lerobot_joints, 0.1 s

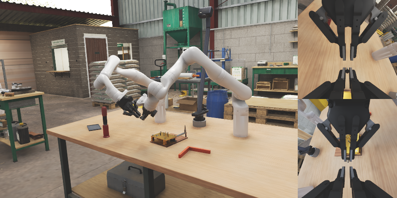R joints -31 60 -57 79 5 78 63, 487 -189 937, -41 57 -71, 86 0 -50, 11. L joints 37 54 23 72 -69 82 -95, 481 -131 924, -38 -67 -64, -86 0 51, 8. Camera 1568 829 1297, -75 -63 -18, -64 77 -5
{"right_j1.pos": -31.1, "right_j2.pos": 59.5, "right_j3.pos": -57.3, "right_j4.pos": 79.1, "right_j5.pos": 5.0, "right_j6.pos": 78.1, "right_j7.pos": 63.0, "right_grip.pos": 13, "left_j1.pos": 36.6, "left_j2.pos": 54.1, "left_j3.pos": 22.7, "left_j4.pos": 72.2, "left_j5.pos": -68.8, "left_j6.pos": 82.3, "left_j7.pos": -95.4, "left_grip.pos": 9}

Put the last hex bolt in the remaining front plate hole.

{"right_j1.pos": -31.4, "right_j2.pos": 59.4, "right_j3.pos": -57.3, "right_j4.pos": 79.5, "right_j5.pos": 4.8, "right_j6.pos": 77.7, "right_j7.pos": 62.8, "right_grip.pos": 18, "left_j1.pos": 36.8, "left_j2.pos": 53.8, "left_j3.pos": 22.8, "left_j4.pos": 72.6, "left_j5.pos": -68.8, "left_j6.pos": 81.9, "left_j7.pos": -95.0, "left_grip.pos": 0}
